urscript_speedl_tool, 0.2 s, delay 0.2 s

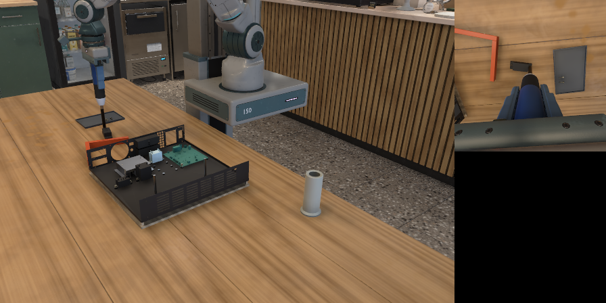R -410 373 1275, 0 100 0, -58 0 81, 32. Base. Camera 1304, 0 43 90, 100 0 0

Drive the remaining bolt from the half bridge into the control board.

speedl(in_tool([-0.007, -0.003, -0.009, 0.01, 0.00, -0.21]), a=5)
rq_move(255)
set_base([0.000, 0.000, 0.00])
